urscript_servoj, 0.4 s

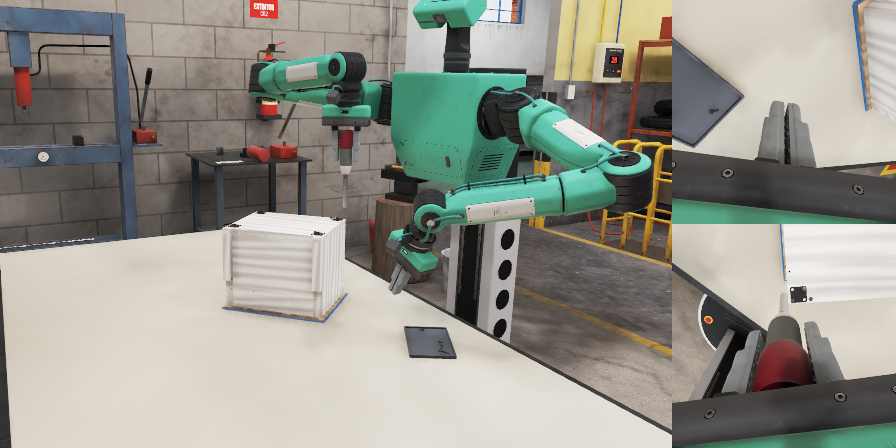R joints 100 15 -84 107 -79 95 50, 461 35 366, 0 1 -100, 68 -74 -1, 36. L joints 56 66 -77 113 88 -60 44, 491 264 104, 3 -42 -91, 3 -91 42, 2. Torso joints 668. Base. Camera 1371 1210 559, -58 -78 -24, -80 60 2
servoj([1.7404, 0.2667, -1.4615, 1.8691, -1.3710, 1.6632, 0.8794]) # right
rq_move(171) # right
servoj([0.9794, 1.1457, -1.3356, 1.9763, 1.5329, -1.0530, 0.7610]) # left
rq_move(251) # left
set_torso([0.668])
set_base([0.000, 0.000, 0.0000])

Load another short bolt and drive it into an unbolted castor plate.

servoj([1.7797, 0.1743, -1.4955, 1.8563, -1.3514, 1.6162, 1.4916]) # right
rq_move(193) # right
servoj([0.9182, 1.1414, -1.2920, 2.0164, 1.7911, -0.8738, 1.2349]) # left
rq_move(255) # left
set_torso([0.669])
set_base([0.000, 0.000, 0.0001])
